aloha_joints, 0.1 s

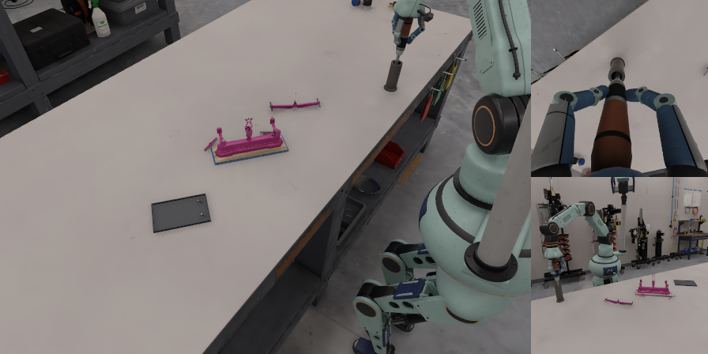R joints 51 40 73 8 61 -84, 376 -467 190, 1 -1 -100, 87 50 0, 22, tips 0 -25 146, 14 9 144, -14 8 144. Torso joints 253. Base. Camera -13 787 836, 42 -55 -73, -80 -60 -1
[0.881, 0.691, 1.275, 0.138, 1.062, -1.462, 0.16, 0.000, -0.025, 0.146, 0.014, 0.009, 0.144, -0.014, 0.008, 0.144, 0.253, 0.000, 0.000, 0.000]

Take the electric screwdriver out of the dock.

[0.891, 0.658, 1.231, 0.134, 1.149, -1.460, 0.05, 0.000, 0.004, 0.130, -0.012, -0.011, 0.121, 0.013, -0.010, 0.121, 0.253, 0.000, 0.000, 0.000]
